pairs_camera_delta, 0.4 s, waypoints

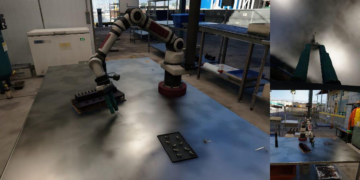R -101 97 923, 33 92 22, -48 36 -80, 21. Camera 480, -2 -92 -40

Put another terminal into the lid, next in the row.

position x=+0 y=+13 z=+5 rotation rx=+0.0 ry=-3.0 rz=-1.4
